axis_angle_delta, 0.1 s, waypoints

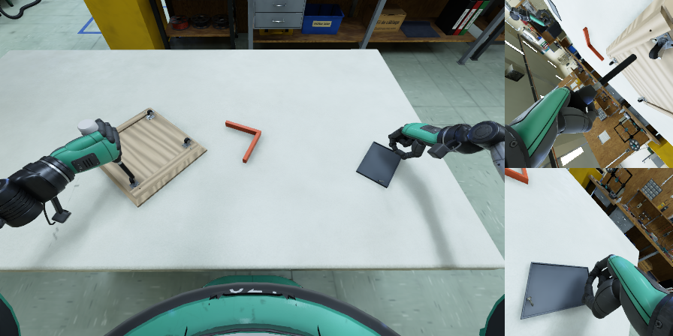R 506 -433 43, 7 2 -100, 93 35 7, 0, tips 18 40 106, 20 52 108, 6 45 63, -11 43 56, -22 42 51. L 461 342 194, 96 27 -8, -25 95 17, 0, tips 35 -64 102, 20 -38 67, 5 -37 67, -9 -33 62, -22 -32 60. Base. Head 0 52. Camera 112 0 561, 54 0 -84, 0 -100 0

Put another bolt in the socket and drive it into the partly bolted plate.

right position: -0.1 0.9 -0.2; rotation: 0.01 0.00 1.00 18.1; thumb: 0.1 0.6 -0.3; index: 0.1 -0.5 -0.3; middle: 0.0 0.0 0.0; ring: 0.0 0.0 0.0; little: 0.0 0.0 0.0
left position: 0.0 0.0 0.0; rotation: -0.97 -0.01 -0.23 0.3; thumb: 0.0 -0.1 0.0; index: 0.1 -0.7 -1.1; middle: 0.0 -0.8 -0.6; ring: -0.1 -0.9 -0.7; little: 0.0 -1.0 -1.1
base: 0.0 -0.1 0.0
head: 0.1 0.0
